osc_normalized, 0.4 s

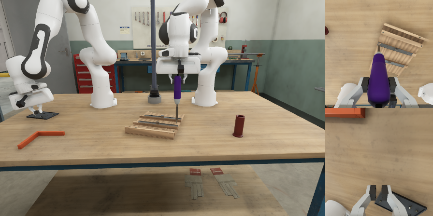R 376 -619 836, 7 23 -97, 5 -97 -23, 10. L 478 110 1012, 0 0 -100, 0 -100 0, 33. Camera 1343 5 1186, -94 4 -33, 4 100 0

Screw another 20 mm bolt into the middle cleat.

[-0.528, -0.016, -0.063, -0.076, 0.103, -0.297, 0.75, 0.000, 0.000, 0.000, 0.000, 0.000, 0.000, 1.00]
